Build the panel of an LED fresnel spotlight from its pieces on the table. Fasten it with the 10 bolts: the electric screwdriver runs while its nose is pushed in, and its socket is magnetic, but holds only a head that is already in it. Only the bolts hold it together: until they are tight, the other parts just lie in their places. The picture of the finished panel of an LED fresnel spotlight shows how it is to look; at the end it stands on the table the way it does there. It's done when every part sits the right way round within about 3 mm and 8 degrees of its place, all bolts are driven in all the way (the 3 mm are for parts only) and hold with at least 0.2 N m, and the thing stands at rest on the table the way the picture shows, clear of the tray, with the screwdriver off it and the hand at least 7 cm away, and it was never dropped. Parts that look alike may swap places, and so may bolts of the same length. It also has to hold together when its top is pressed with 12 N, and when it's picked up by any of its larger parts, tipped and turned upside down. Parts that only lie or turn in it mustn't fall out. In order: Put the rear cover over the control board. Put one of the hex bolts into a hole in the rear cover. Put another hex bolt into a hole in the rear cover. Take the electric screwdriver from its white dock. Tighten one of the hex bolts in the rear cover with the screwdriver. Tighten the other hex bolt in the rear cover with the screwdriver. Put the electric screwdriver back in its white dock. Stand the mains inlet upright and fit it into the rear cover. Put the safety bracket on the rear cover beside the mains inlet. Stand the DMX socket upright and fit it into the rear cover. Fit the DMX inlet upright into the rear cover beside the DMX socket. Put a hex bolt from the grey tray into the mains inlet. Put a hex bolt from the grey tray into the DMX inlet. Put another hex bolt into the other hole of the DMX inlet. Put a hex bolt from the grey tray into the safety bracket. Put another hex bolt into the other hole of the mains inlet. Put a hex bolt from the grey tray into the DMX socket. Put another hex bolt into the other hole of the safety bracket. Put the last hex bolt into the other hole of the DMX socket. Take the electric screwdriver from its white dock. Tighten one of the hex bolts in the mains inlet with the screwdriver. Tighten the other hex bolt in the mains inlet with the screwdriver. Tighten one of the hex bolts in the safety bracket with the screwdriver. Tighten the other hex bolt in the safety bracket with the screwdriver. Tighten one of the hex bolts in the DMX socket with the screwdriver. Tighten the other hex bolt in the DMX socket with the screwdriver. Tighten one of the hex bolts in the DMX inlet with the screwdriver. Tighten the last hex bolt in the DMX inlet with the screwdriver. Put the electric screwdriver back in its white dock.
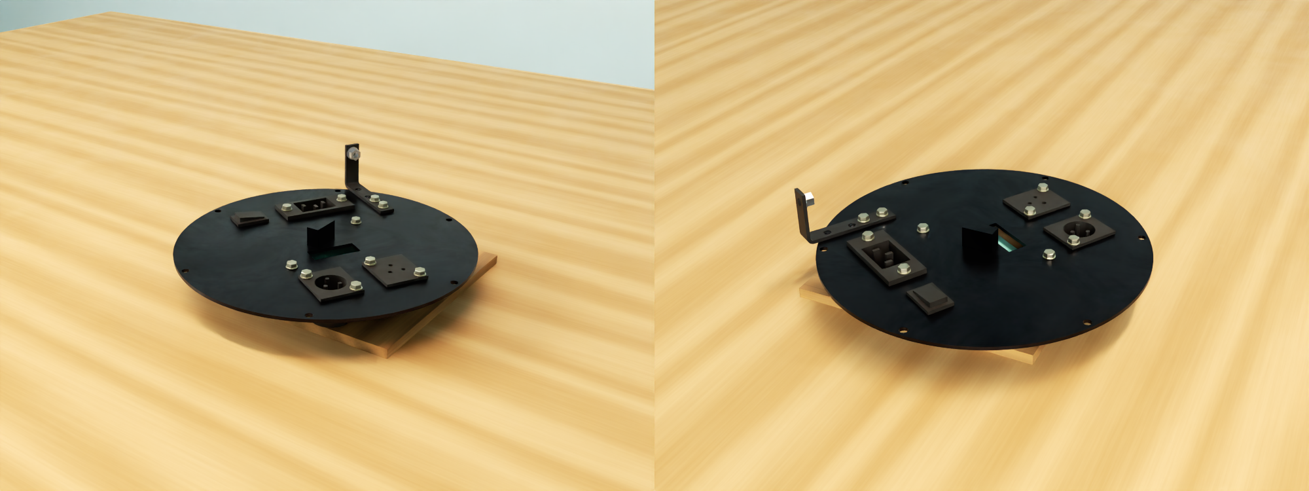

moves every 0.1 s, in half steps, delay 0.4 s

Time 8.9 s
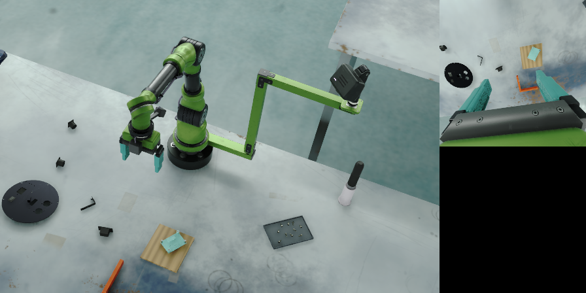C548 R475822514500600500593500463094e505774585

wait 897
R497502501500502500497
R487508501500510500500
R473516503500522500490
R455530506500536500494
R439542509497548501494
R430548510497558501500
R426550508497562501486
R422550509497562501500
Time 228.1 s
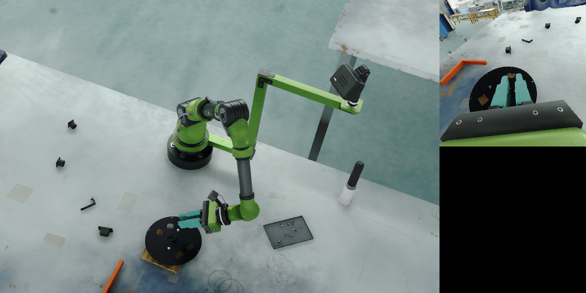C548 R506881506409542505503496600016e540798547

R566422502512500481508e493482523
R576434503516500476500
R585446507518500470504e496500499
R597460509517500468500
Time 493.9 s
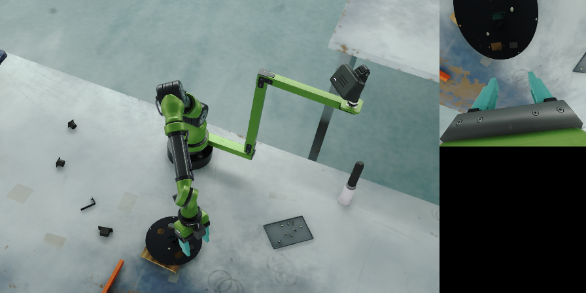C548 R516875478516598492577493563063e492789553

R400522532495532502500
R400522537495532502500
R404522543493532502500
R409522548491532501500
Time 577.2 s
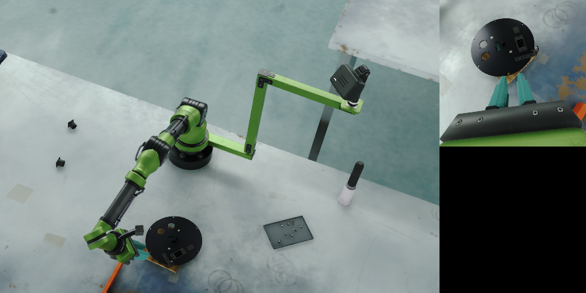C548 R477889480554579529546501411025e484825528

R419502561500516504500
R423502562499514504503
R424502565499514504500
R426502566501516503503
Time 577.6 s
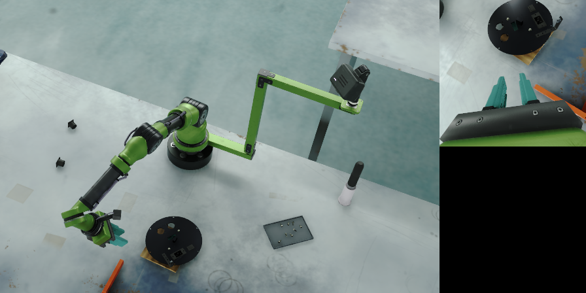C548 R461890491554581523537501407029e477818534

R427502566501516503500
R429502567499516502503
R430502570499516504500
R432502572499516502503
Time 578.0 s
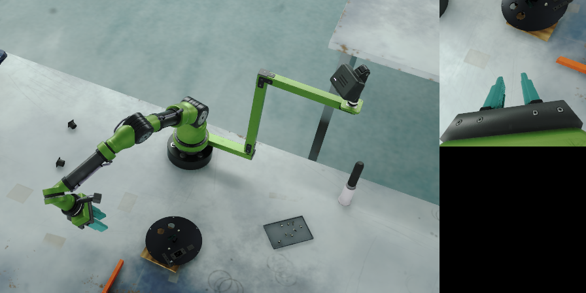C548 R444890505554583516526502403035e469815541

R433502573499516502500
R436504576499516502503
R438504577499516502500
R439504580499516502500
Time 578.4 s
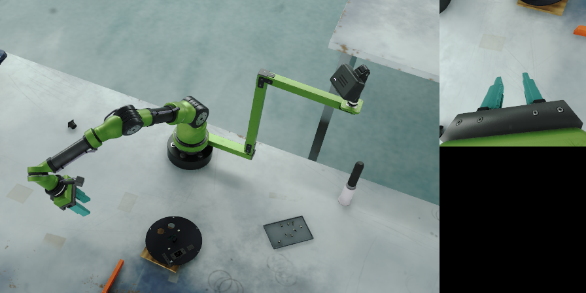C548 R427891521554584508512502401044e461814548

R441502580499516502500
R443502581500516500500
R445504582500516500500
R448504585500516500505
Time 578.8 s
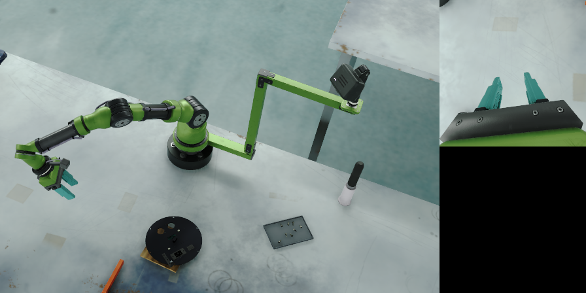C548 R414891535554584501501501400047e453816557

R450502586500516500500
R453502583500516500500
R461506573500514500500
R472512556500512500500
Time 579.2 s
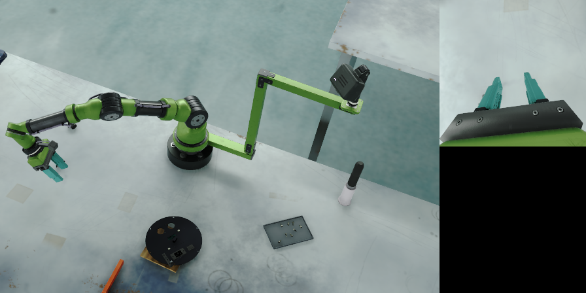C548 R402892553553584495489501401047e445820567

R489520530499506502497
R501522509
R504514500500500500500
hold
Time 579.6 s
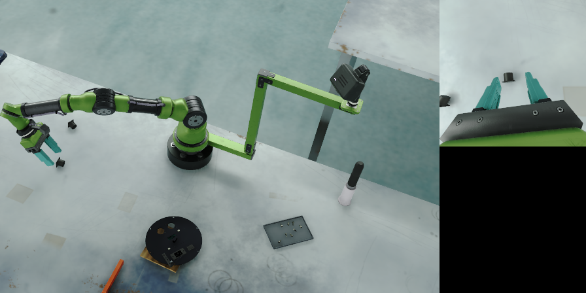C548 R392892571553584488478500403052e438827579

hold
hold
hold
hold
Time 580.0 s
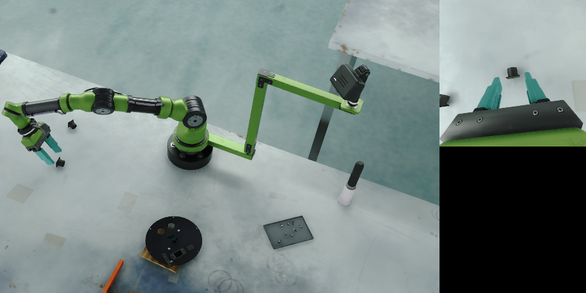C548 R391896574552584486475500403049e437829582

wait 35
R503502499500500500503
R505508498
R510514495500500500495
R512520496
R514522497
R511518498500500500495
R507510498500500500495
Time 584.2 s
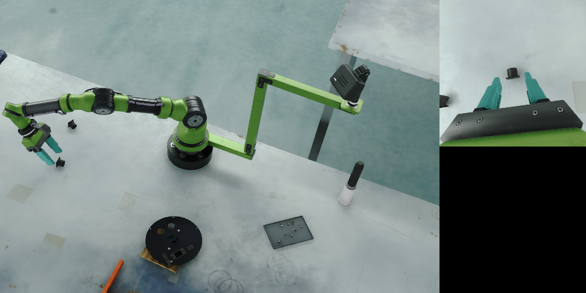C548 R392897574552584486475500403049e437829581

R503504499
hold
R500500500500500500495
hold
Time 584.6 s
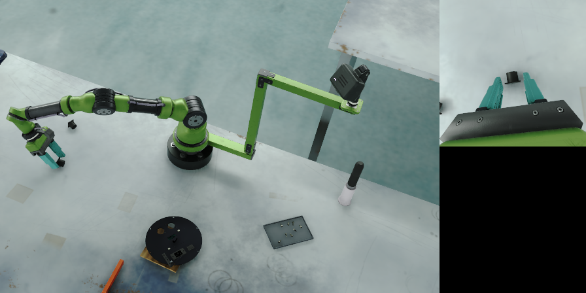C548 R394901573552584486475500403044e438827579

R500500500500500500495
hold
R500500500500500500495
hold
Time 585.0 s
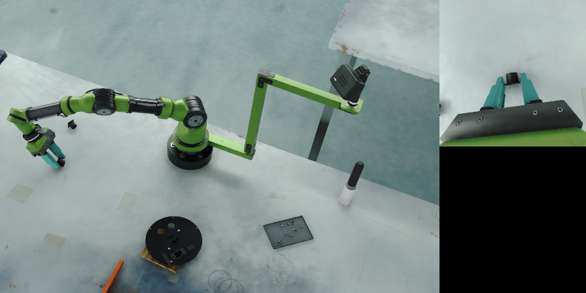C548 R395902573552584486475500403034e438827579

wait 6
Re499496515
hold
hold
hold
hold
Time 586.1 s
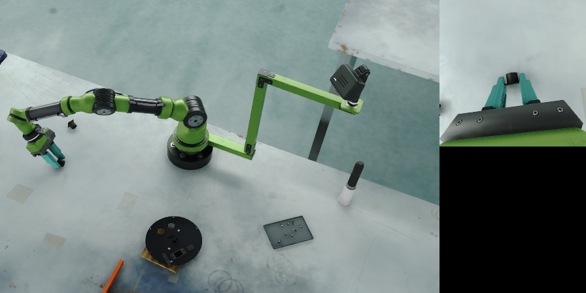C548 R395902573552584486475500403030e438827579

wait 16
R500490500
R500474500
R501468498504502506500
R501472498510502512500
R500484496521506523500
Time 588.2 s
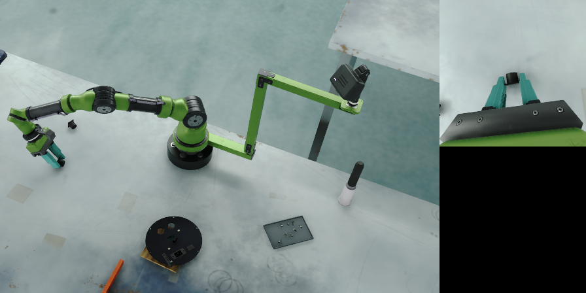C548 R395902573552584486475500403030e438826581

R498496495533508536500
R498504495539510545500
R498504493537512549500
R497504492536514552500
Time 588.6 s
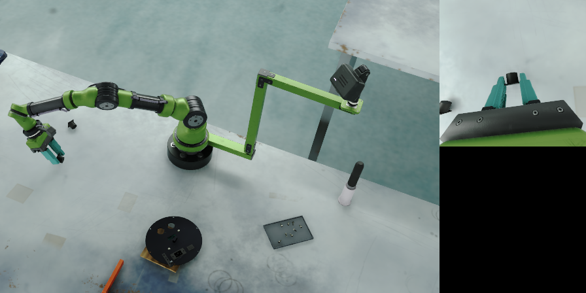C548 R395896573546588490473503404030e441820579

R494502493535514554500
R496500494532512555500
R497498492530512556500
R497498492527512558500
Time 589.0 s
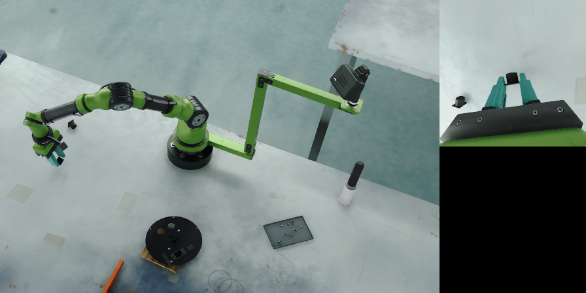C548 R395896571515598513462518409030e454807566

R497498492526512559500
R497496490522510560500
R496494488519506557500
R497496490514504548500
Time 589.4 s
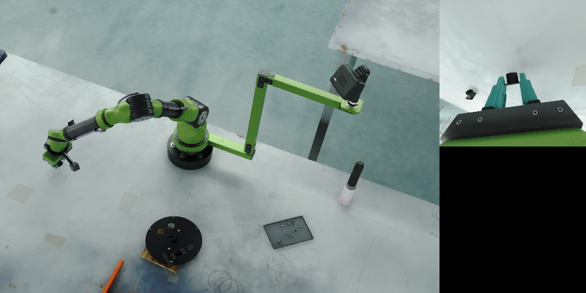C548 R394897570478591536445519419030e470802551

R498500493511504534500
R501512496505502519500
R501524498
R500526500
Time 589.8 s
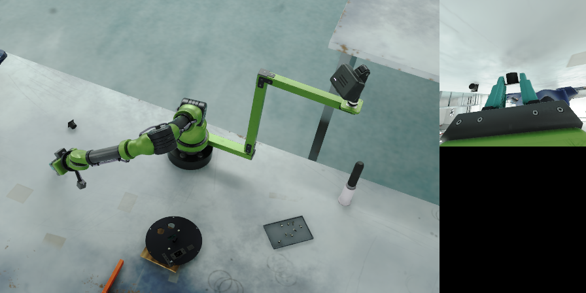C548 R393896568447568550435505424030e489815531

R500520500
R500512500
hold
hold
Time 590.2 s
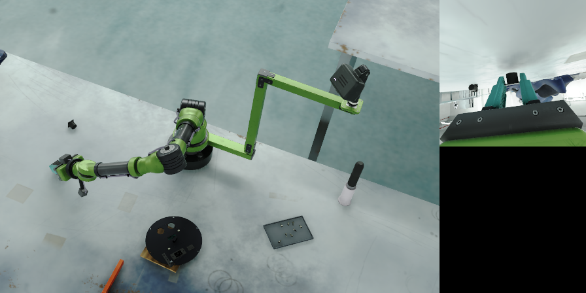C548 R393899567439559553434499425030e496828524

hold
hold
hold
hold
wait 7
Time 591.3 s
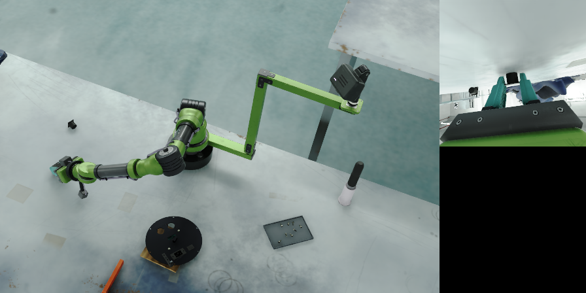C548 R393901567439559553434499425030e495829524

hold
R500502500500500500514
R500502500500500500512
hold
hold
hold
R500500500
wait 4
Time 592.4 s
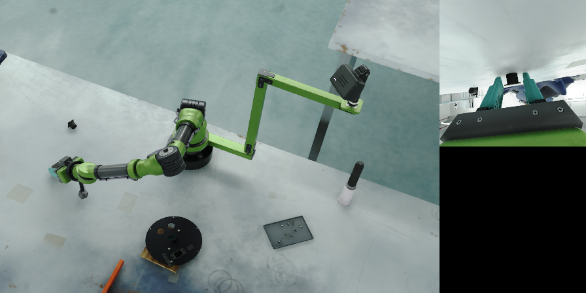C548 R393901567439559553434499425042e495830524

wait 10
R503494497
R512484490
R517472485501498496500
R516464487502494490500
R509454493504484478500
R501444498507474464500
R497442503508468456504
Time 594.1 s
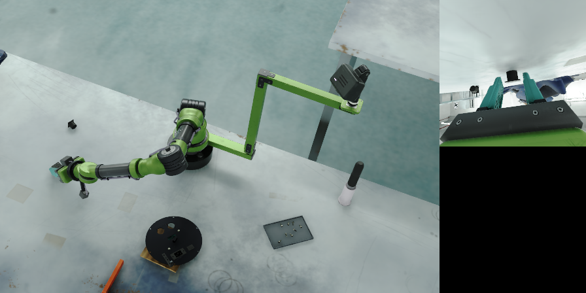C548 R395899566439559553434500425042e497828524

R494450504507462453500
R494464504505460453500
R494484504503458454497
R496496505501454458500
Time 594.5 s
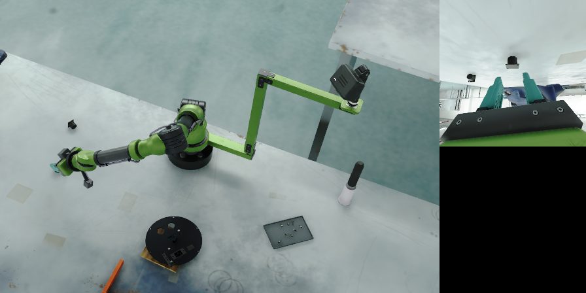C548 R396888565445569547447515417042e497813530

R496502505499454459500
R497504503498452461507
R497506503495450462500
R497508503493448463500
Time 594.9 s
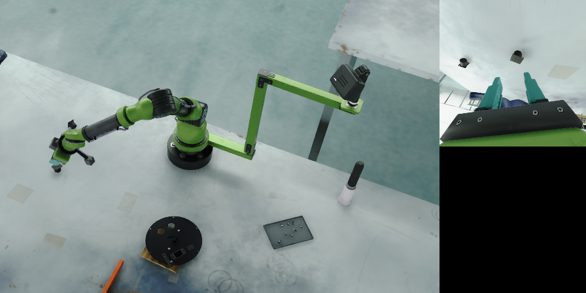C548 R395882566459584535482530406046e487794548

R497512503489448466500
R497522503489448468500
R497534503487446472500
R496538500486452475500
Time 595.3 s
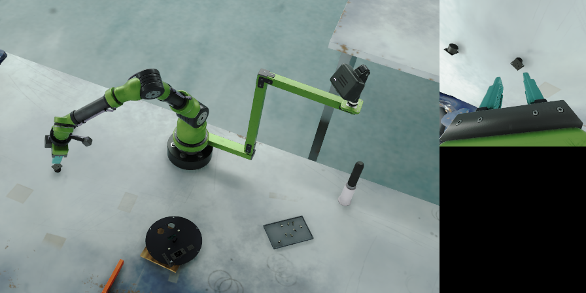C548 R395883566475595521525527407043e477789563

R497536501486460480500
R499534502491474486500
R499532502496488494500
R500524500
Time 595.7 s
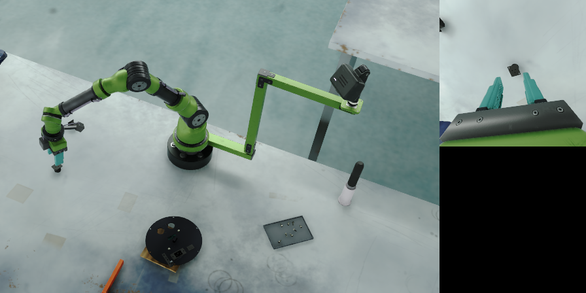C548 R394888567492600506563509423043e466791572

R500512500
hold
hold
hold
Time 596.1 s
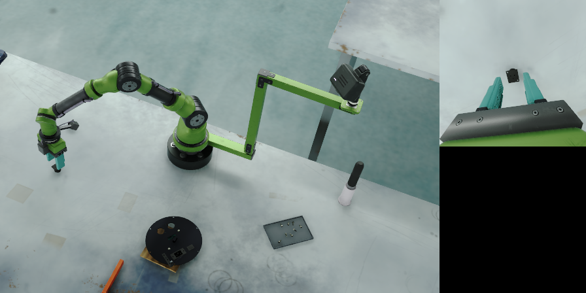C548 R394895567500600499575499434043e459796576

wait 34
R500500500500500500496
R500504500
R500514500502500501495
R502518501
R500514500500500500494
R500508500
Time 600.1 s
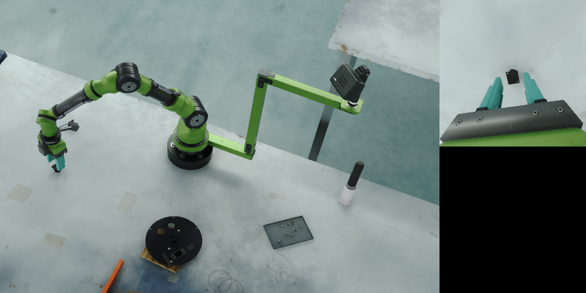C548 R394896567500600499575500434043e458796576

R500504500500500500495
hold
R500500500500500500495
hold
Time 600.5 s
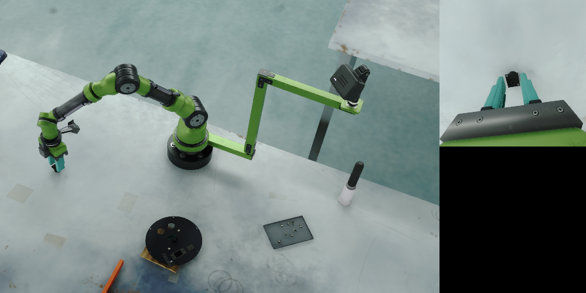C548 R394899567500600500575500433033e457797575

R500500500500500500495
hold
hold
hold
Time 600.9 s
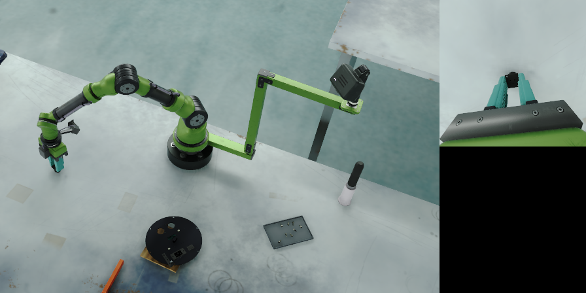C548 R394900567500600500575500433025e457798575

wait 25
R500490500
R500476500
R508466490500496500500
R519466477500490500500
R539476459501482498500
R558488443500474500500
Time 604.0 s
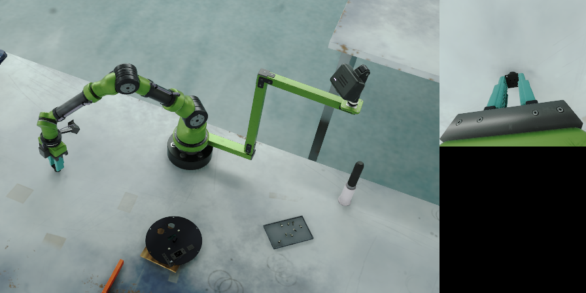C548 R394899567500600500575500433025e457797576

R571494433500470500500
R574494430501468498500
R575494432501468498500
R576496435500468500500
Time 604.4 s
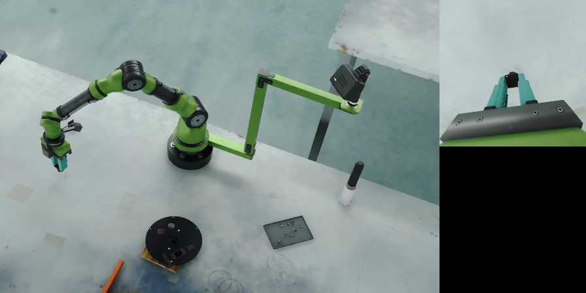C548 R398892562500600500579500439025e462793575

R578496436500468500500
R579496438498466499500
R582494442498466499500
R584494442500468500500
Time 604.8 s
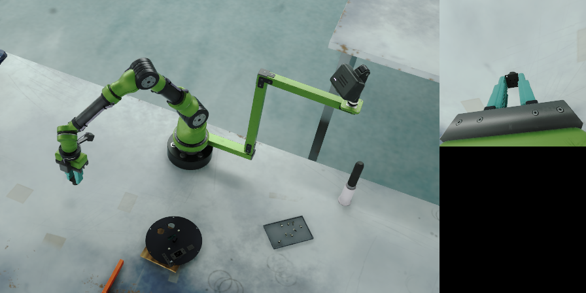C548 R416891546500600500592500462025e472788572

R585494445501468498500
R587494448501468498500
R588496448500466500500
R588496448500466500500
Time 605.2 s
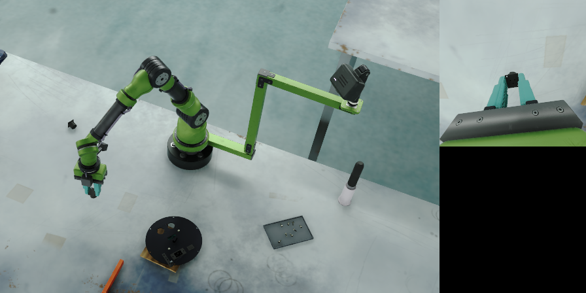C548 R431890535500600500599500483025e480784570

R590496451500466500500
R591496453500466500500
R592496456498466499500
R593494459499466497500
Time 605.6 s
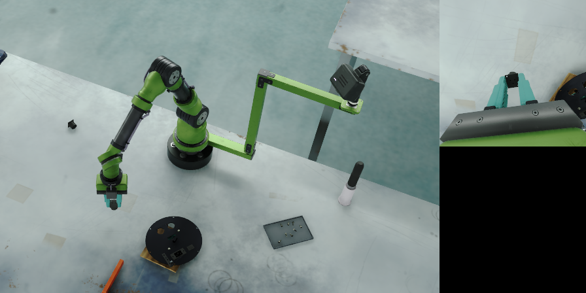C548 R452889522500600500599500511025e488781569

R589494463501468498500
R584494466500470500500
R566502474500474500500
R545510483501482498500
